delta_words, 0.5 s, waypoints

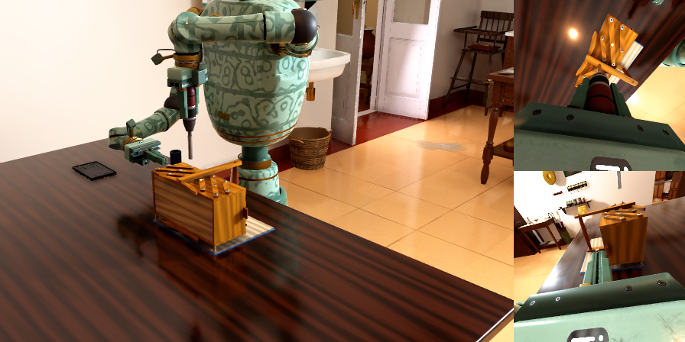R -285 623 1711, 75 12 -65, -65 0 -76, 2. L -174 408 1498, 1 100 -1, 51 0 86, 35. Base. Camera 757, 0 36 93, 100 -1 0

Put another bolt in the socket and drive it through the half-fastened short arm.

R right 0 close 2 L left 78 down 11 away 159 tipaway 0 close 10
